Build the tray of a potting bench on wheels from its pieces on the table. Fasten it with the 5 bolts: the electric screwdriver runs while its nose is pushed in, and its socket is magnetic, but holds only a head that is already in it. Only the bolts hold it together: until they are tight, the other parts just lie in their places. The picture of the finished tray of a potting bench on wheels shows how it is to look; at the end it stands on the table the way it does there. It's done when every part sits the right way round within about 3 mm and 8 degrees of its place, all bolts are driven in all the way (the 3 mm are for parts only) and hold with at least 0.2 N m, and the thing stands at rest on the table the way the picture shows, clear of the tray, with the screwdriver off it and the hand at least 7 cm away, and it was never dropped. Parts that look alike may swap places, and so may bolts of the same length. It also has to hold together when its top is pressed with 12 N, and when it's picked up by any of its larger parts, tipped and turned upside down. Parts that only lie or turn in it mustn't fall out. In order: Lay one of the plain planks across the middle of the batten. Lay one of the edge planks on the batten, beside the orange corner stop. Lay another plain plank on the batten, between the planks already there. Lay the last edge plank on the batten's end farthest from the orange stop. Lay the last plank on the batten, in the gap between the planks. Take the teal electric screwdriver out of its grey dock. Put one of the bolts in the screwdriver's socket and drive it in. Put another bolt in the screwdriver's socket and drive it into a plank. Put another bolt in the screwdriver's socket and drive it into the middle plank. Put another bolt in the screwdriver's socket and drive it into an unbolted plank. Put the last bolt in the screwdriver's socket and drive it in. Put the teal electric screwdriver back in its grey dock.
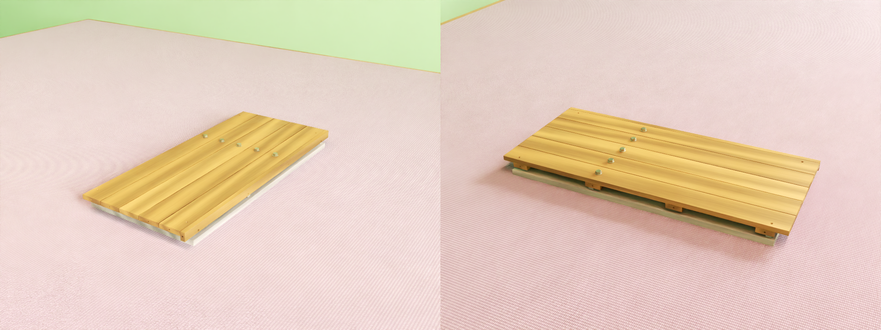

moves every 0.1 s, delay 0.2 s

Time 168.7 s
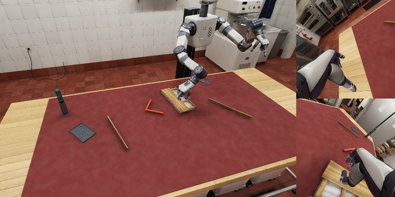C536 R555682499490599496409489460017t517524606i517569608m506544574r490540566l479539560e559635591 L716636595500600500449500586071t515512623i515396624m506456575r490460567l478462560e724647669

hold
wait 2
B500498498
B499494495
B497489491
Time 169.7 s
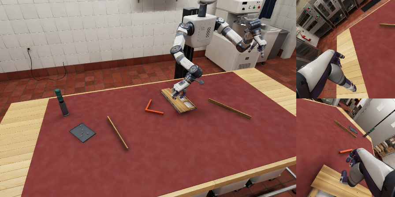C536 R543681499490599496408489463017t517524606i517569608m506544574r490540566l479539560e552635592 L708636591500600500451500587071t515512623i515396624m506456575r490460567l478462560e719647666

B492465471
B492460467
B493455465
B493450462
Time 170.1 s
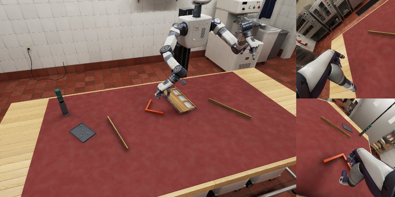C536 R519681501490599497406489469017t517524606i517569608m506544574r490540566l479539560e531635593 L689636581500600500457500590071t515512623i515396624m506456575r490460567l478462560e703647655

B493446459
B495442456
B496437453
B498434451
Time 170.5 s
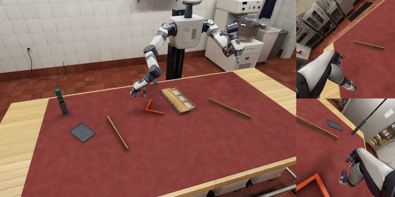C536 R471681506490599498402489481017t517524606i517569608m506544574r490540566l479539560e499635595 L649636565500600500469500595071t515512623i515396624m506456575r490460567l478462560e677647638

B501431450
B503428448
B506427447
B509425446
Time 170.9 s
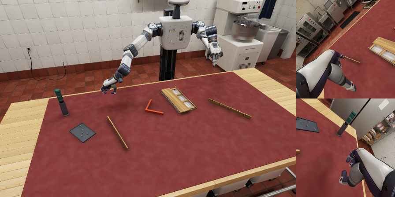C536 R416681516489599500401489495017t517524606i517569608m506544574r490540566l479539560e458635600 L602636548501600500483500598071t515512623i515396624m506456575r490460567l478462560e640647618

B512424446
B515424445
B518425445
B521425444
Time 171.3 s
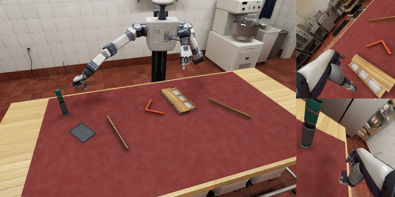C536 R359681531490599501401490510017t517524606i517569608m506544574r490540566l479539560e414635608 L547636534501600500498500600071t515512623i515396624m506456575r490460567l478462560e596647597

B524427445
B527430446
B529433447
B529437449
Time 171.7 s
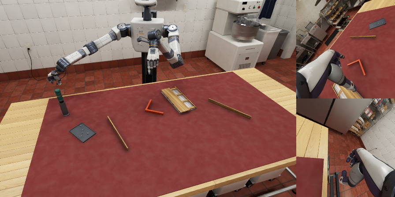C536 R312681547490599503404490524017t517524606i517569608m506544574r490540566l479539560e372635618 L498636524501600500512500599071t515512623i515396624m506456575r490460567l478462560e550647578

B530441451
B531445453
B531449455
B531453457
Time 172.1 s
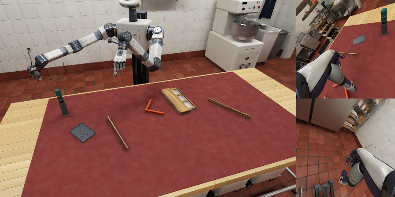C536 R260681571491599504409490540017t517524606i517569608m506544574r490540566l479539560e336635629 L441636516501600500529500596071t515512623i515396624m506456575r490460567l478462560e506647563

B530457460
B529462463
B527467466
B524471469
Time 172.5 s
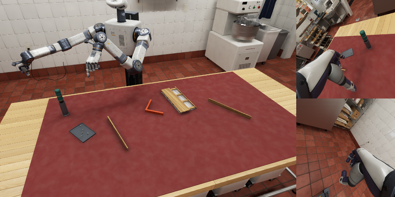C536 R227682589491599506414490551017t517524606i517569608m506544574r490540566l479539560e308635639 L400636514501600500540500592071t515512623i515396624m506456575r490460567l478462560e469647552

B522475473
B520479477
B516483481
B513487485
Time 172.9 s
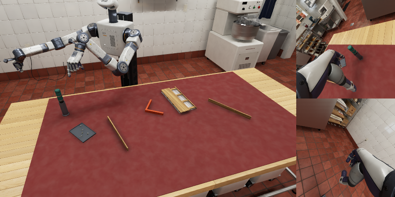C536 R209682603492599506419490557017t517524606i517569608m506544574r490540566l479539560e291635647 L375636514501600500547500588071t515512623i515396624m506456575r490460567l478462560e443647546

B510491489
B506494492
B502497496
hold
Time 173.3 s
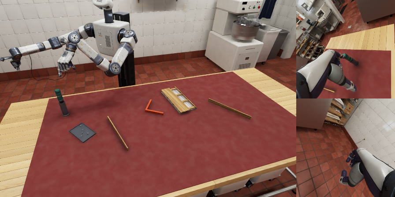C536 R198682610492599507421490561017t517524606i517569608m506544574r490540566l479539560e282635651 L360636514501600500551500586071t515512623i515396624m506456575r490460567l478462560e429647543

hold
hold
hold
hold
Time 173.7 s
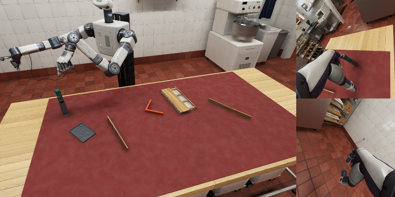C536 R198681612492599507422489562017t517524606i517569608m506544574r490540566l479539560e281635652 L359636514500600500552500586071t515512623i515396624m506456575r490460567l478462560e428647543

hold
hold
hold
hold
hold
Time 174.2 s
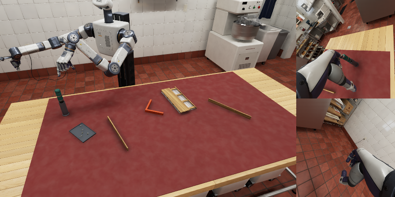C536 R197681612492599507422489562017t517524606i517569608m506544574r490540566l479539560e281635652 L358636514500600500552500586071t515512623i515396624m506456575r490460567l478462560e428647543

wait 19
L502502499t500491501i500509501
L508506495t500488501i500512501e514500495
L515510489500501500500t500487501i500511500e525501492
L521514482500502500500t500490497
L526516477500503500500t500489490i500508488
